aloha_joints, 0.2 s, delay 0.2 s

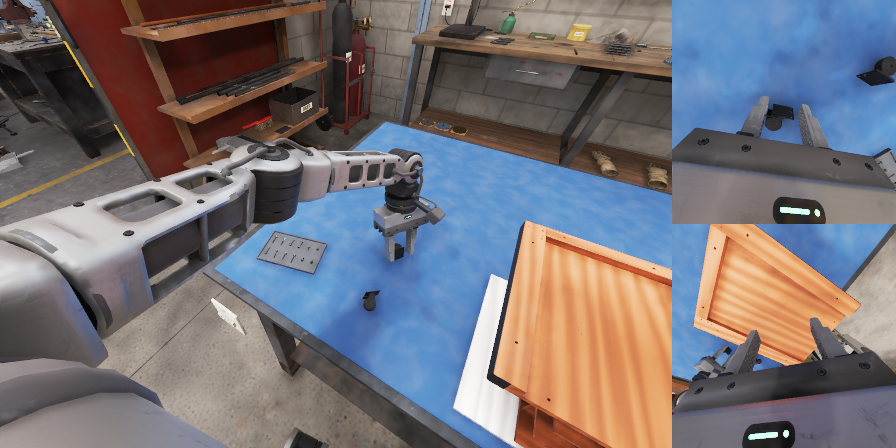R joints 93 65 -72 113 -80 108 -73, 385 -287 1051, 0 1 -100, -84 -53 0, 70. L joints 75 2 -98 36 -77 76 -105, 539 38 787, -18 -18 -97, -71 71 0, 42. Torso joints 398. Base. Head 22 45. Camera 116 30 1274, 66 26 -71, 37 -93 0
[1.312, 0.041, -1.705, 0.620, -1.347, 1.333, -1.827, 0.38, 1.622, 1.128, -1.254, 1.966, -1.401, 1.893, -1.267, 0.63, 0.398, 0.000, 0.000, 0.000, 0.381, 0.784]

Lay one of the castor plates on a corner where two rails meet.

[1.299, 0.033, -1.708, 0.613, -1.351, 1.319, -1.826, 0.38, 1.622, 1.128, -1.254, 1.966, -1.401, 1.893, -1.267, 0.63, 0.398, 0.000, 0.000, 0.000, 0.380, 0.784]
